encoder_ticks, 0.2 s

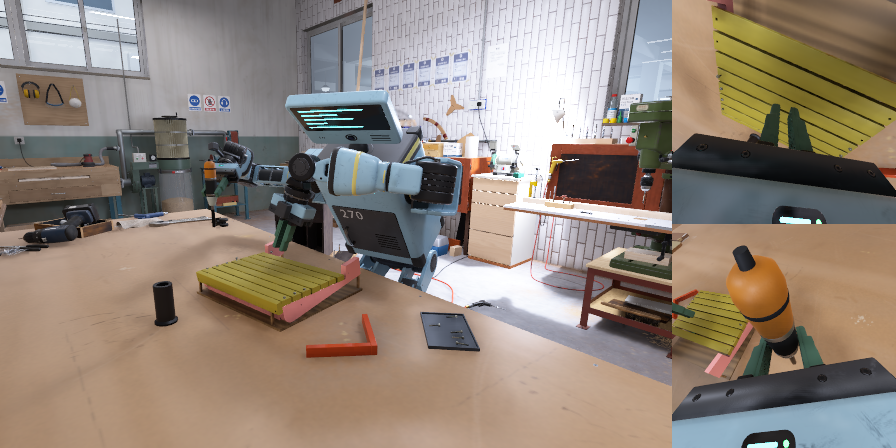R joints 96 86 -38 131 -98 57 25, 513 -322 989, 75 34 -56, 42 -91 1, 35. L joints 134 26 -88 96 -88 77 -106, 570 38 888, 21 -26 -94, -2 96 -27, 13. Torso joints 268. Base. Camera 1240 719 1153, -78 -59 -22, -60 80 0
3142,3022,1616,3537,932,2696,2328,35,3575,2341,1050,3135,1048,2922,838,13,268,0,0,2048

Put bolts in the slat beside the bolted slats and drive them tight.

3152,3019,1624,3536,940,2708,2327,0,3580,2420,1057,3165,1102,2910,880,13,262,0,0,2048
